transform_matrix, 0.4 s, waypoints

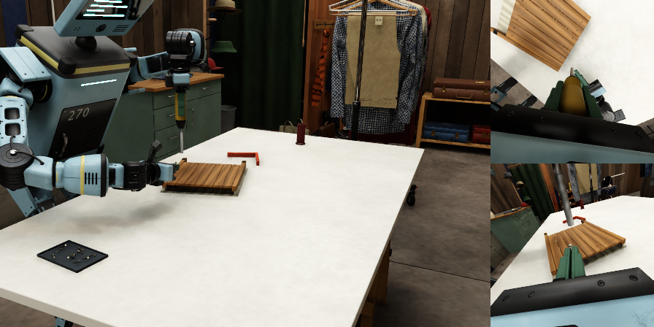R 506 -48 871, -3 99 -16, 100 3 0, 2. L 514 -17 1050, 0 0 -100, 65 -76 -1, 34. Base. Camera 1361 -1259 1328, -43 86 -29, 89 45 2
right matrix: -0.005 1.000 -0.031 0.506 0.155 0.031 0.987 -0.048 0.988 0.000 -0.155 0.871; gripper: 0.002
left matrix: 0.759 0.651 -0.002 0.514 0.651 -0.759 0.005 -0.017 0.001 -0.005 -1.000 1.050; gripper: 0.034
base: 0.000 0.000 0.000

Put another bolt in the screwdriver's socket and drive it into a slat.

right matrix: -0.004 1.000 -0.031 0.506 0.158 0.031 0.987 -0.049 0.987 -0.001 -0.158 0.872; gripper: 0.000
left matrix: 0.759 0.651 0.001 0.509 0.651 -0.759 0.002 -0.037 0.002 -0.001 -1.000 1.043; gripper: 0.025
